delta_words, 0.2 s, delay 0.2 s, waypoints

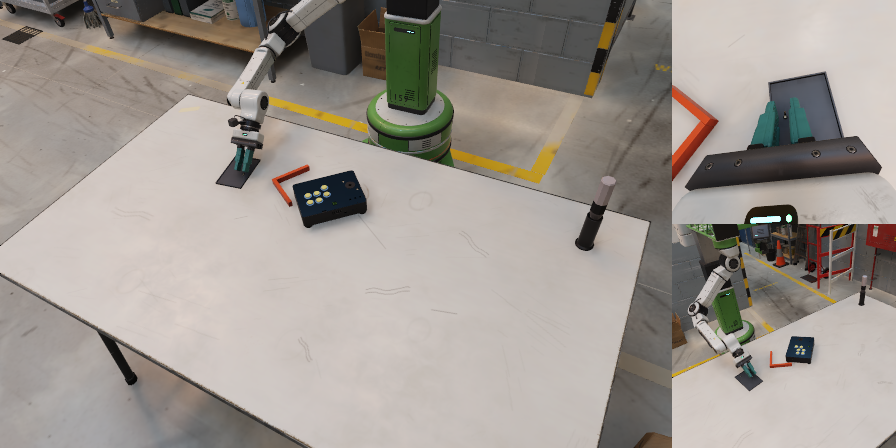R -415 1104 1325, -26 66 -71, -94 0 35, 19. Base. Camera 1897, -7 73 68, 100 9 0

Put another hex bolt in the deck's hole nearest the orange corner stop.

R right 1 down 7 near 1 tipaway 0 close 7 B500499500
